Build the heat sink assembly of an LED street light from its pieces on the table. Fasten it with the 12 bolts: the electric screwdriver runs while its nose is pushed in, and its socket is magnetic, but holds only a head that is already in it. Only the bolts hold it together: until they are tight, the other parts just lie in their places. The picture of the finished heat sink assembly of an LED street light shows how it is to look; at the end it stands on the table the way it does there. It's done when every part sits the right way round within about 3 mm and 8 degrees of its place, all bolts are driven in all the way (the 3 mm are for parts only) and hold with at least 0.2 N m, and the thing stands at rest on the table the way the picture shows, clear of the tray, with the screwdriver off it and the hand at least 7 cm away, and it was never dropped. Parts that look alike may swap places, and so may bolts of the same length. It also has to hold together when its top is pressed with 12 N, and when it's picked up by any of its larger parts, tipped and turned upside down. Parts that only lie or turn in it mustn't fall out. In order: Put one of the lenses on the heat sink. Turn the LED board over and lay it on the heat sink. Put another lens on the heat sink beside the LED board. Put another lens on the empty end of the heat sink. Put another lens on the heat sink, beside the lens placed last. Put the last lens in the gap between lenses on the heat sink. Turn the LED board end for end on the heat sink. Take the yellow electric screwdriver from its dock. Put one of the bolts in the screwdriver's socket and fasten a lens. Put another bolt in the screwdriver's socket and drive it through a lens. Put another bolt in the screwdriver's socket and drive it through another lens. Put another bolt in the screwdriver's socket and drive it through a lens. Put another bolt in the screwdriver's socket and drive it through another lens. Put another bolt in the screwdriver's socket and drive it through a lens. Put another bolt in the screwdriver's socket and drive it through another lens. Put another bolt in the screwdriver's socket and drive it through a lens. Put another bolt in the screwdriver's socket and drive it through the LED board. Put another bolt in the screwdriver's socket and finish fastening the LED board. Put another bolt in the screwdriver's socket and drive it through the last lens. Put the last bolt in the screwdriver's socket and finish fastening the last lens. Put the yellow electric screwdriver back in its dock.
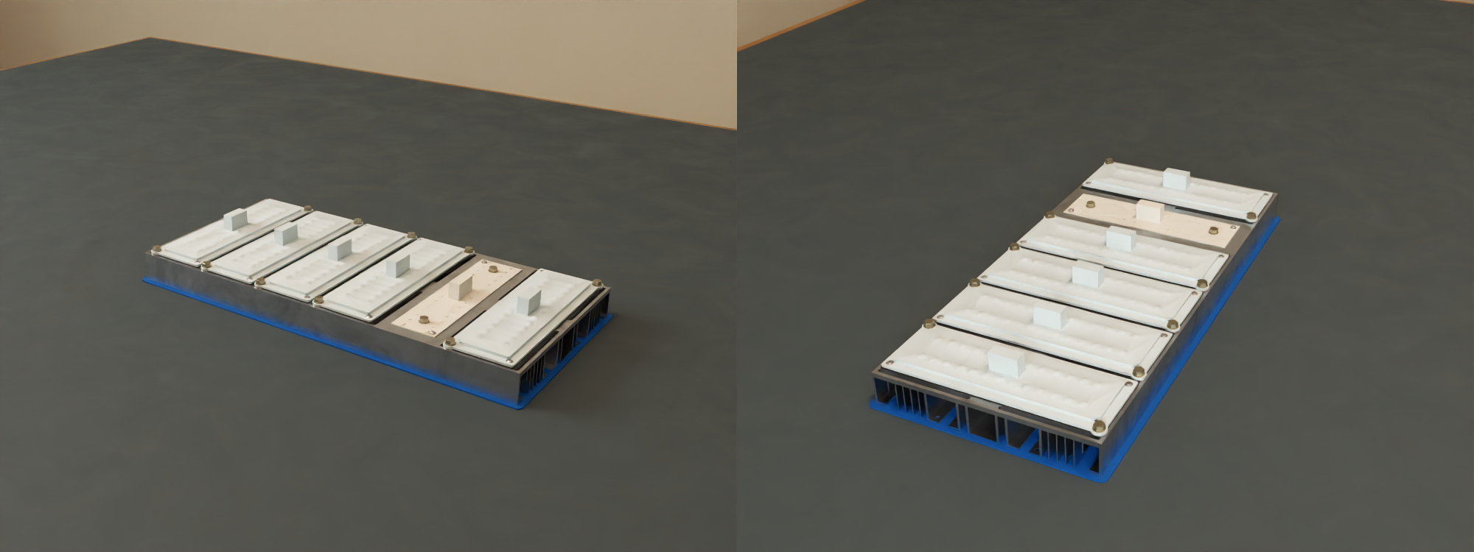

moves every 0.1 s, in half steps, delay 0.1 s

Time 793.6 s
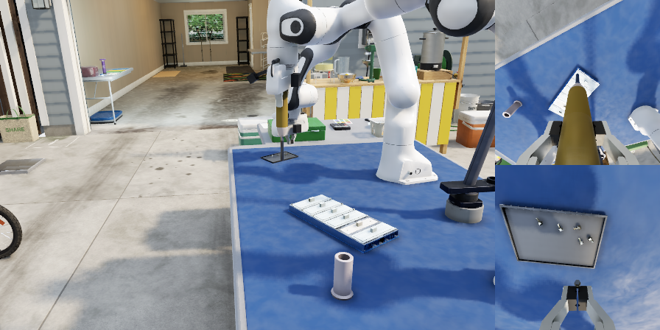C519 R544623680500599490574507567002e602488631 L523555540499600501536500593035e610492458

R535452411472448507500
R539462405474452509500
R537468403474452513500
R533470403469450515500
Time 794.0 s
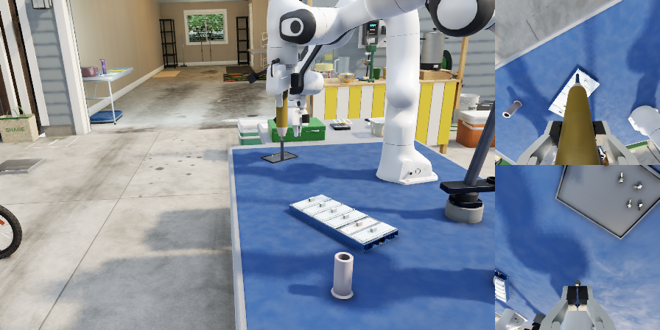C519 R551612663501596471542526587002e617481625 L523555540499600500536500593035e610492458

R527476399469448517500
R520478395469450521500
R512480390469452525500
R506484388469454527500
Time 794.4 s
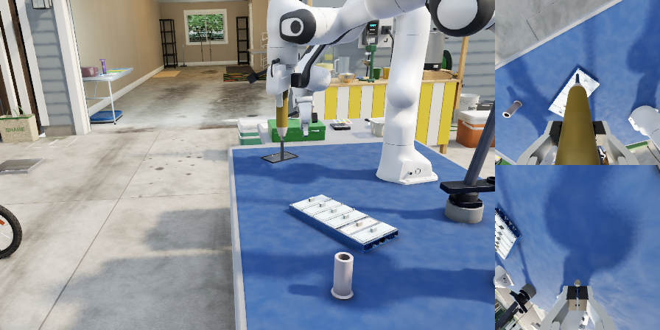C519 R556607641503588453503547588002e627478620 L523555540499600500536500593035e610492458

R500490390469456527500
R494496392471458529500
R488500392471462531500
R482500391471464533500
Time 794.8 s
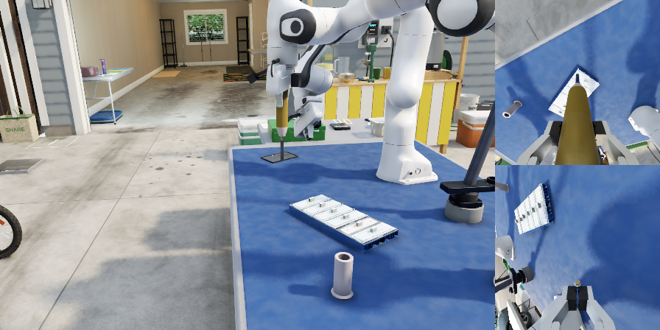C519 R556604618504577436464561571002e628477617 L523555540499600500536500593035e610492458

R474502393469464535500
R467502395469466539500
R461502397469468541500
R453500396469470543500
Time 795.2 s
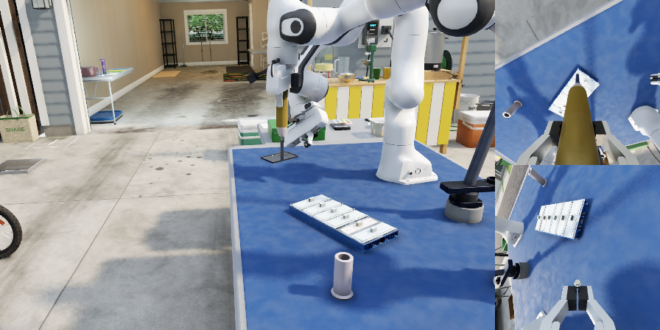C519 R550604595505563422432559543002e620479615 L523555540499600500536500593035e610492458

R445500400466472545500
R439500408466474547500
R435504412468476547500
R433506414468480547500
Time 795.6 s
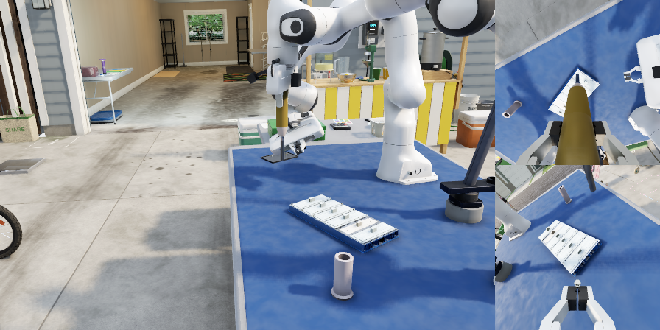C519 R537604572506544410407535510002e602485613 L523555540499600501536500593035e610492458

R439506420471486541500
R444502428475490535500
R460502447483494527500
R477504467489496518500
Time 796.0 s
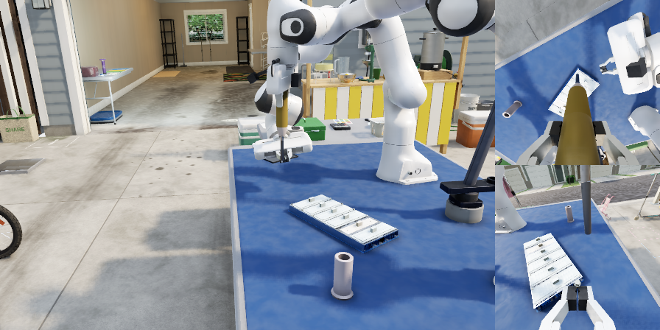C519 R526605558507529405401509496002e592492612 L523555540499600501536500593035e610492458

R490502486494500508500
R498502494
hold
R500500500500500500500
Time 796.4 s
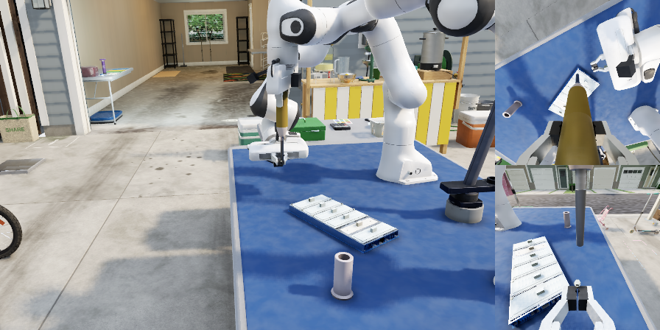C519 R523605553506525403400501494002e589494611 L523555540499600501536500593035e610492458

hold
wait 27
L502498496
L502498494
L502496494
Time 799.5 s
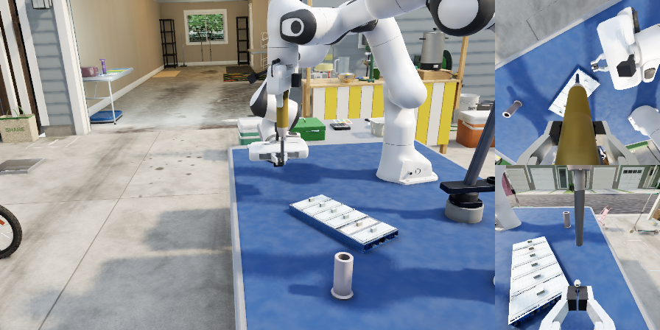C519 R523605553506525403400501494002e589494611 L524555540499600501536500593035e611492457

hold
L500498500
hold
hold
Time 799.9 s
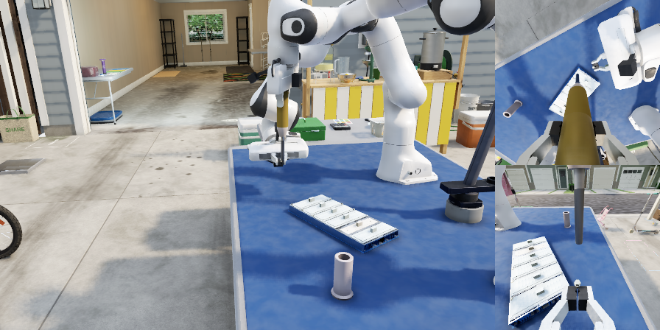C519 R523605553506525403400501494002e589494611 L524555539499600501536500593035e611492457

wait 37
L500498506500502500500
L497496518500506500500
L497494532500512500500
L497492542500514500500
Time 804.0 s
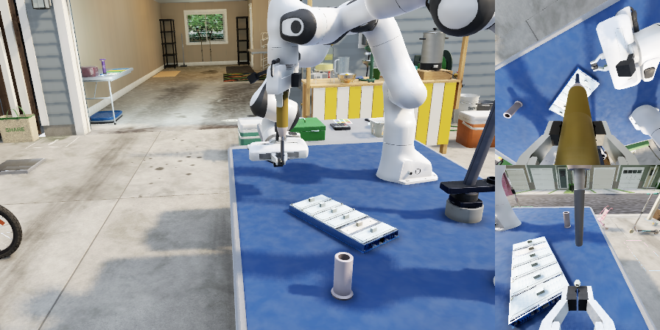C519 R523605553506525403400501494002e589494611 L523555541499600501538500593035e610492458

L496494546500516500500
L494494546500516500500
L495494536500512500500
L497496522
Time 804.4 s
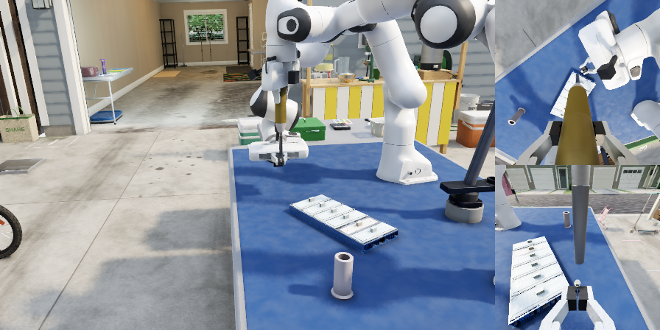C519 R523605553506525403400501494002e589494611 L522554551499600500549500587035e605499465

L500498512
hold
hold
hold
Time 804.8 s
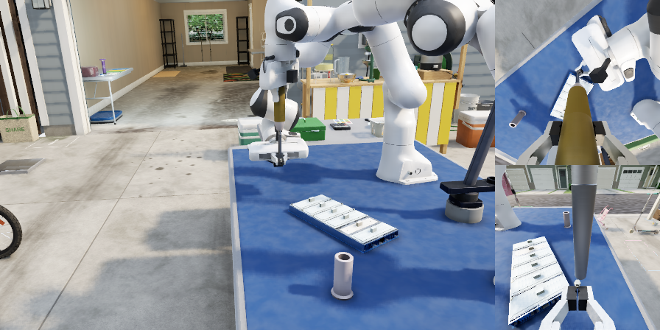C519 R523605553506525403400501494002e589494611 L522554554499600500550500586035e604500465

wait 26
L500500500
L504508498
L506516496
L504516498
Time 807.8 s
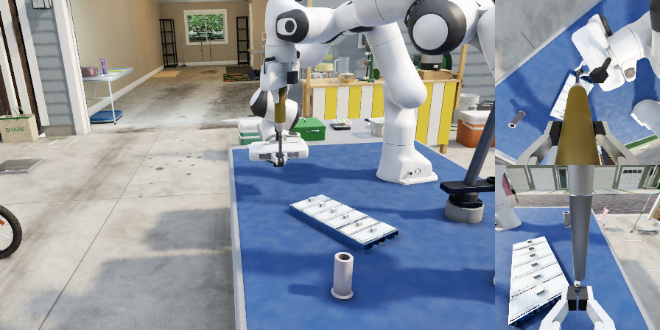C519 R523605553506525403400501494002e589494611 L523556553499600500550500586035e605500465

L500512498
L500508500
L500506500
L500504500
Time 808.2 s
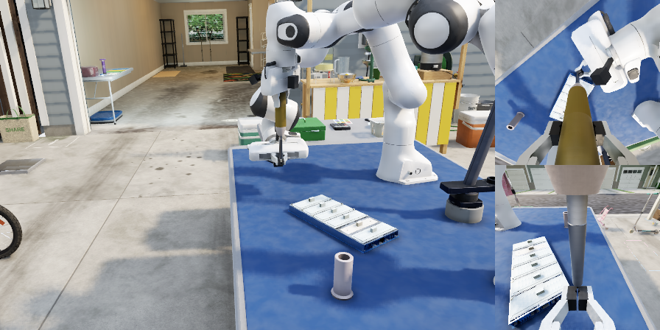C519 R523605553506525403400501494002e589494611 L523558553499600500550500587035e605499465

L500504500
hold
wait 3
Le506498504
hold
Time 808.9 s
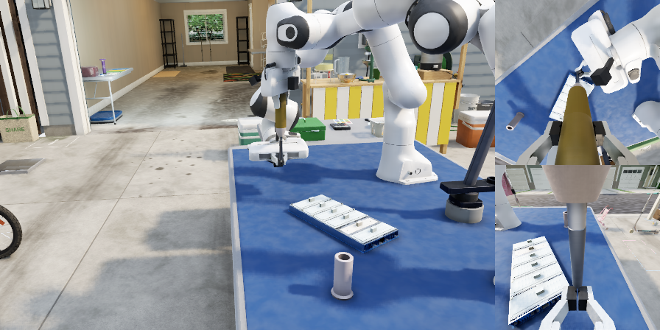C519 R523605553506525403400501494002e589494611 L523559553499600500550500586035e605500465

hold
hold
hold
hold
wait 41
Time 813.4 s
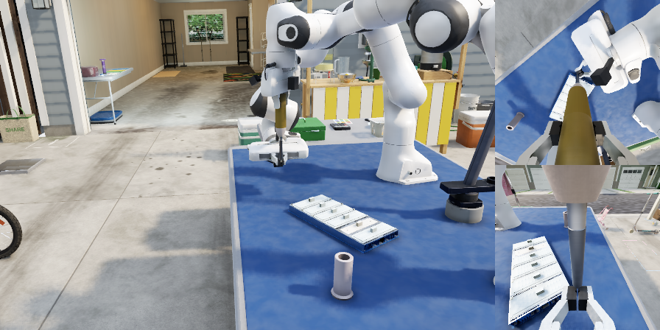C519 R523605553506525403400501494002e589494611 L523559553499600500550500587035e605499465

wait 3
R500500500500500500514
R500500500500500500509
hold
R500500500
hold
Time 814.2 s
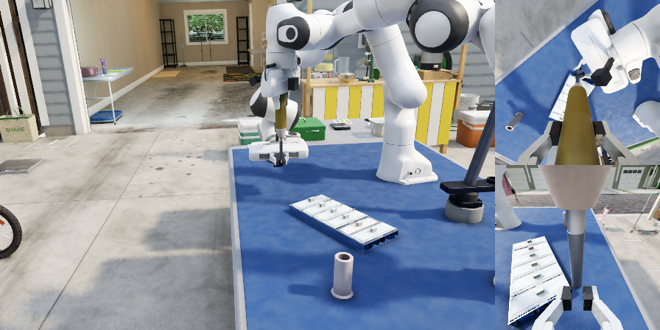C519 R523605553506525403400501494011e589494611 L523559553499600500550500586035e605499465

hold
hold
hold
R500498510
R499494526
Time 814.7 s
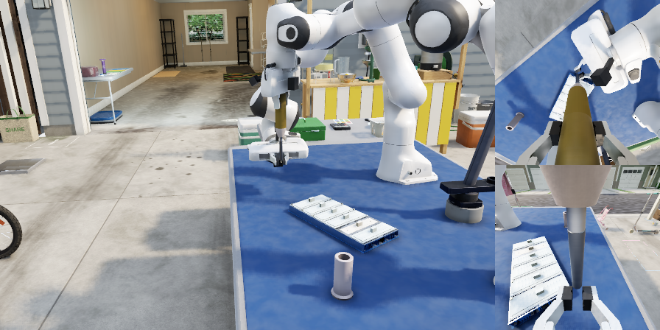C519 R523605553506525403400501494011e589494612 L523559553499600500550500586035e605499465

R496492546504500502500 L500496490
R498496564510498504500 L503494474
R501504584516498507500 L521498467
R505518600526498509500 L553508470
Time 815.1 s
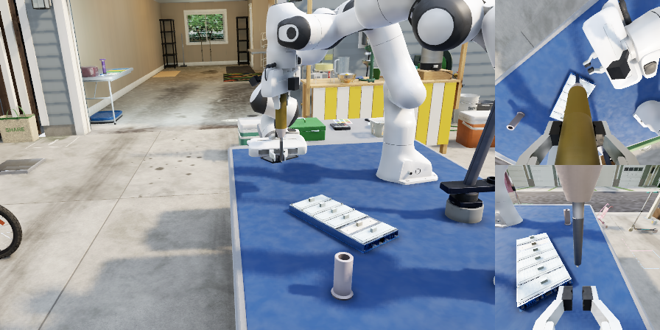C519 R523604562506528404400499494011e591493614 L523559550499600500550500586035e606498464

R504526606532496509500 L581520479500502500500
R504528606536496511500 L595524483
R504528608538496511504 L603528483
R504524608536494511500 L605528477
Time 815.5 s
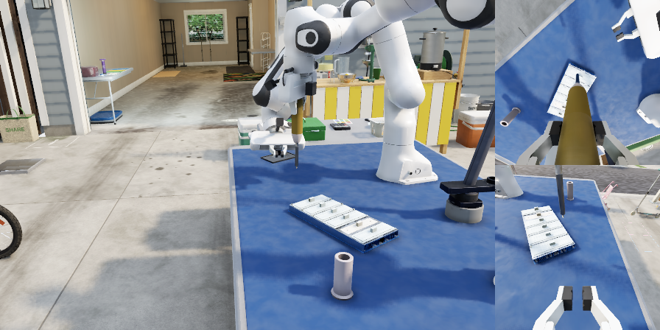C519 R524609584505548412401494491011e595490617 L538563545499600501551500586035e617488457

R504524610536494509500 L597530465
R504522612536494509500 L591530457
R504522612534494509500 L586530449
R508520612532494507500 L582530439
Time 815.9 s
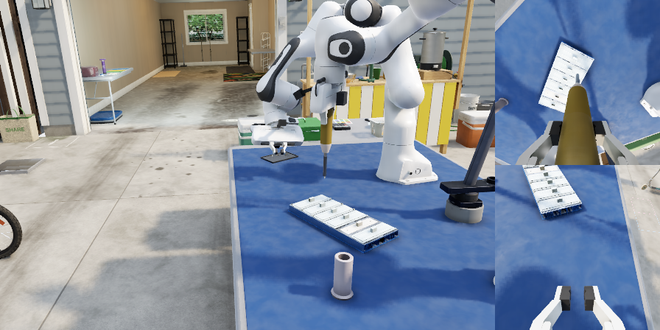C519 R525614608504569427402490485015e598488619 L559570538499600501551500586035e632481450

R508518612532494507500 L578532431
R504516612534494507500 L579532425
R504520614534494507500 L568538432
R504524612534492507500 L550544448
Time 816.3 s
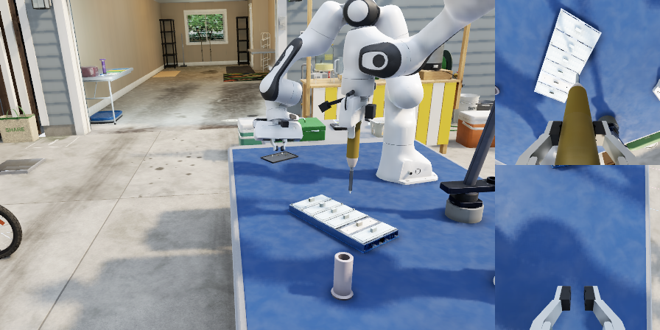C519 R527618632503583445403489478015e599488622 L576577524499600501551499586035e649477442

R506528612536492507500 L529544469
R506528610538492507500 L512530488
R504532610538492505500 L502516498
R504538608536490505500
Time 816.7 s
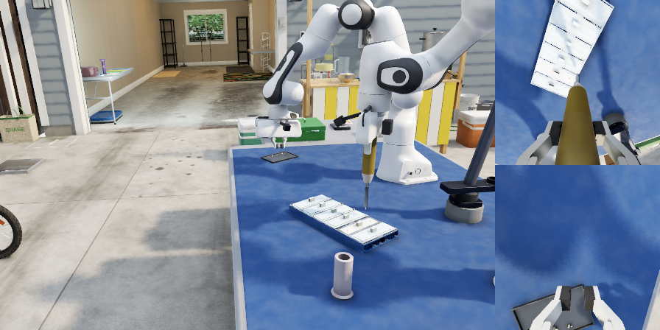C519 R529624659501596471405492469015e595491626 L584586516499600501551500586035e654477440

R503538604534492505500
R503536598532494503500
R501530576526494503500
R500524548518496503500
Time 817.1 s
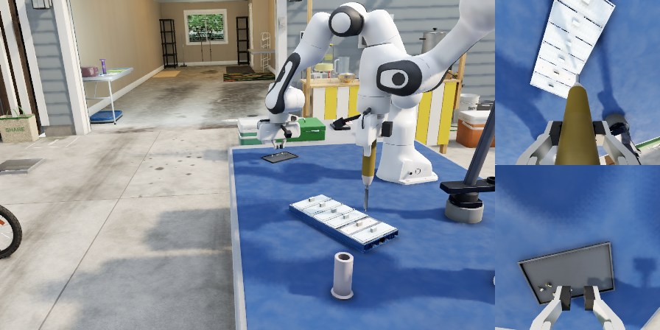C519 R530631678500600491407497463015e590496629 L583587516499600501551500586035e654477440

R497514524512498502500
hold
hold
hold
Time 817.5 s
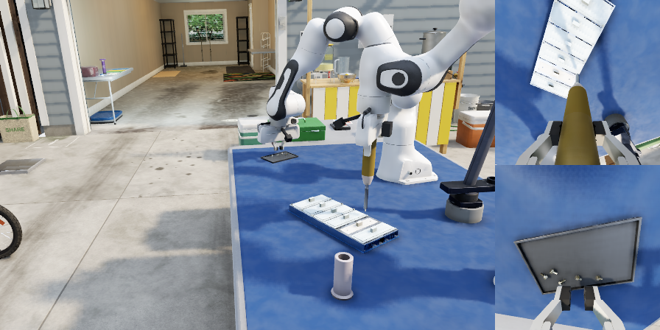C519 R530634685499600499408499461015e587499630 L583587516499600501551500586035e654477440

hold
hold
hold
hold
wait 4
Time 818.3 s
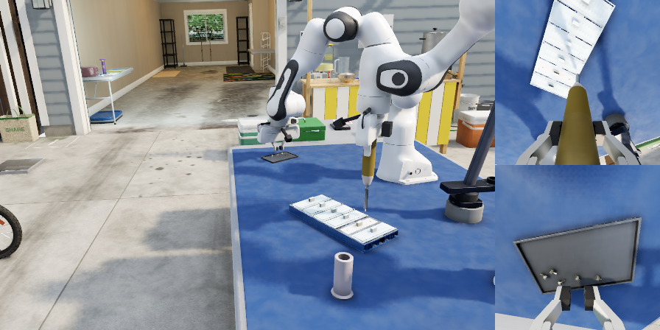C519 R530634685499600500408499461015e587499630 L583587516499600501551500586035e653477440

hold
hold
hold
hold
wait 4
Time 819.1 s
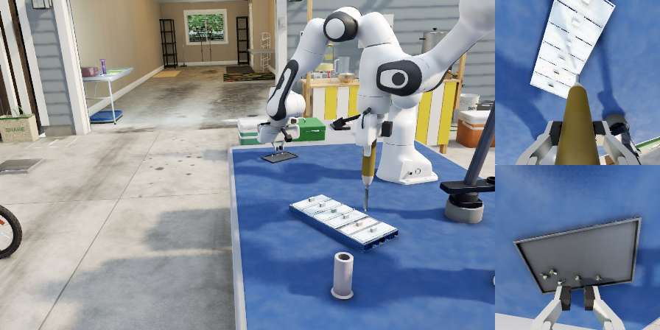C519 R530634685499600500408499461015e587499630 L583587516499600501551500586035e653477440

hold
hold
hold
hold
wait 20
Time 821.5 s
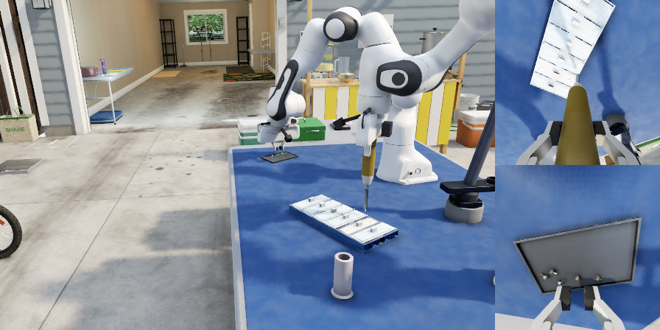C519 R530634685499600500408499461015e587499630 L583587516499600501551500586035e653477440

hold
hold
hold
hold
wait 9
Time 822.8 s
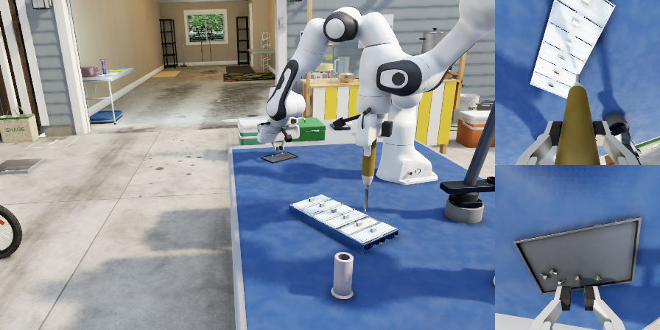C519 R530634685499600500408499461015e587499630 L583587516499600501551500586035e653477440

hold
hold
hold
hold
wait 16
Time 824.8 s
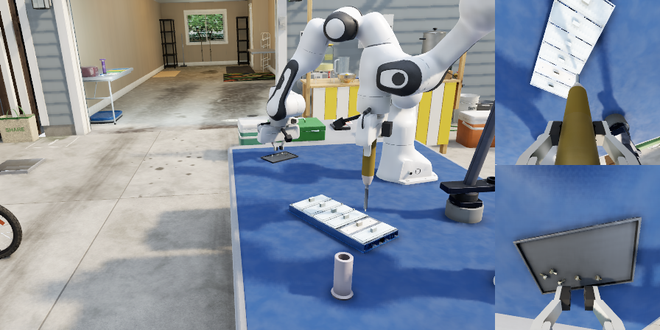C519 R530634685499600500408499461015e587499630 L583587516499600501551500586035e653477440

hold
hold
hold
hold
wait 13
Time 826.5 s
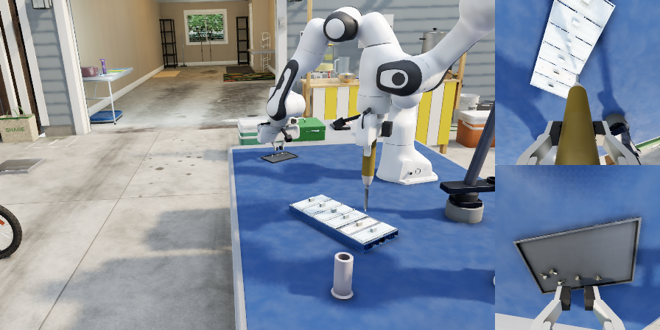C519 R530634685499600500408499461015e587499630 L583587516499600501551500586035e653477440

hold
hold
hold
hold
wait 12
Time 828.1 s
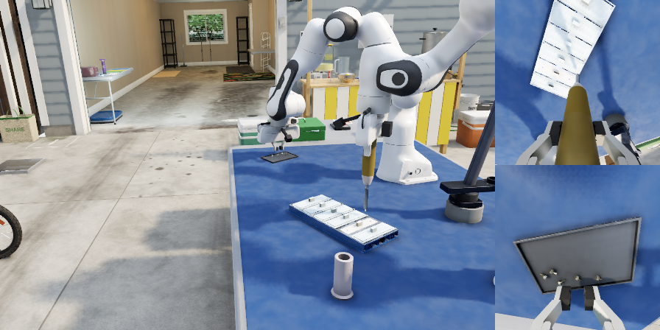C519 R530634685499600500408499461015e587499630 L583587516499600501551500586035e653477440

hold
hold
hold
hold
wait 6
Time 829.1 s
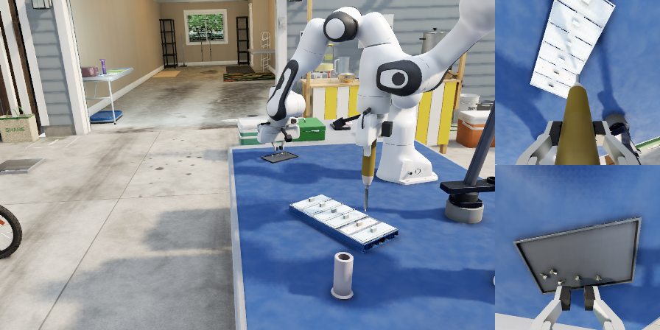C519 R530634685499600500408499461015e587499630 L583587516499600501551500586035e653477440

hold
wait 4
L502498500
L504504500
L508510498
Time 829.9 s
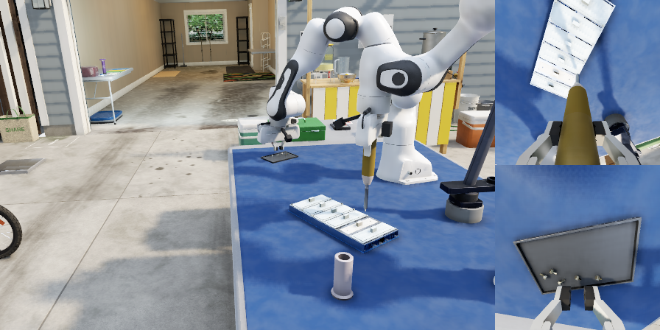C519 R530634685499600500408499461015e587499630 L583587516499600501551500586035e654477440

L506514498
L502512500
L500508500
L500506500
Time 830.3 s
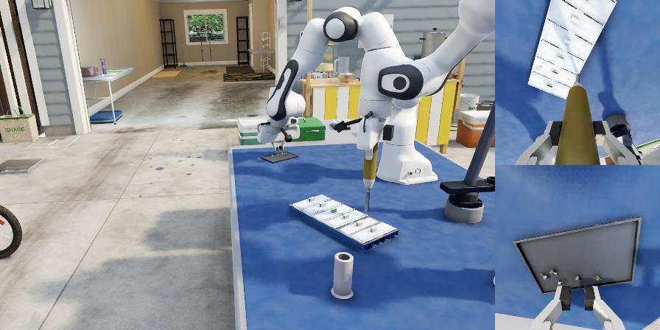C519 R530634685499600500408499461015e587499630 L584590516499600501551500586035e653477441

L500504500
L500502500
L500500500
hold
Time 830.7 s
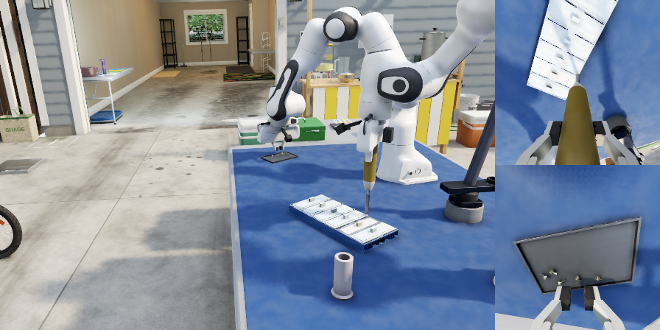C519 R530634685499600500408499461015e587499630 L584591516499600501551500586035e652477441

L500498500
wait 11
R500510500 L500502500
R498522500e482516499 L500508500
R498528500 L500512500
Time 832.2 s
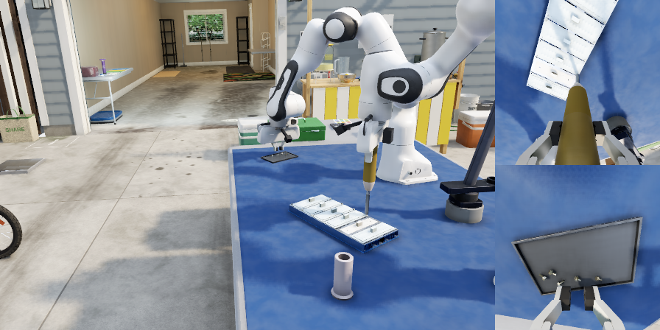C519 R530636685499600500408499461015e585500630 L584592516499600500551500586035e651477441

R496522500 L500516500
R498516502 L500514500
R500512500 L500512500
R500508500
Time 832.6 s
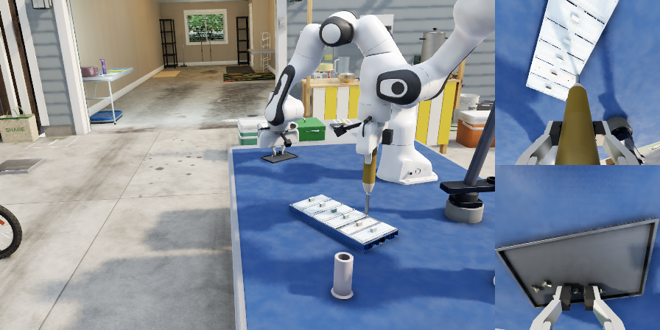C519 R530640685499600500408499461015e583502631 L584592516500600500551500586035e650477442

R500506500 L502512498
R500504498
hold
L500512498
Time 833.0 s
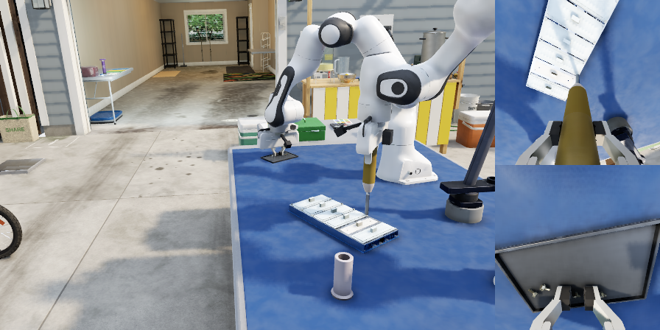C519 R530641685499600500408499461015e582503631 L584593516499600500551500586035e650477442

R500500500500500500497
hold
L502514498
hold
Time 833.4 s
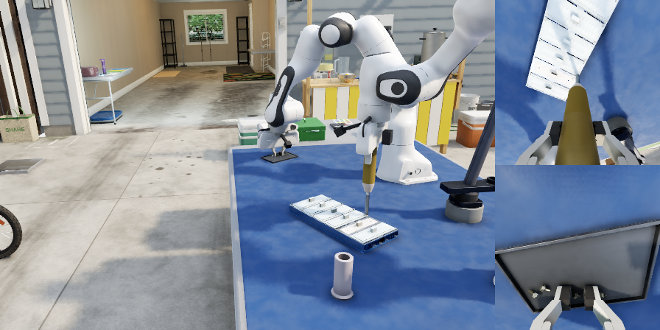C519 R530641685499600500408499461012e582503631 L584593516500600500551500586035e650477442

R500500500500500500497
hold
R500500500500500500497
hold
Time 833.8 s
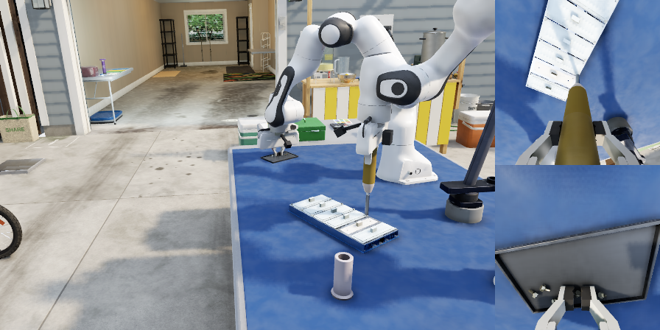C519 R530641685499600500408499461006e582503631 L584593516499600500551500586035e650477442

hold
hold
hold
R500500500500500500507
